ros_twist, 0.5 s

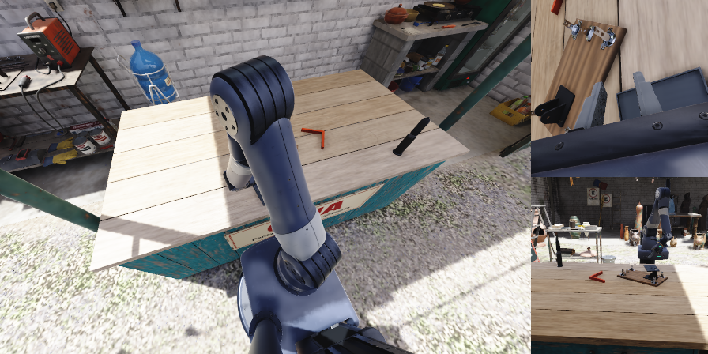R 425 -23 857, 39 -65 -65, -92 -20 -35, 36. Base. Camera 9 132 1469, 54 -18 -82, -31 -95 0

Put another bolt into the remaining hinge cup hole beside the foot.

twist: {linear: {x: -0.036, y: 0.053, z: -0.022}, angular: {x: -0.43, y: 0.16, z: 0.52}}
gripper: {position: 0.036}
cmd_vel: {linear: {x: 0.000, y: 0.000}, angular: {z: 0.000}}
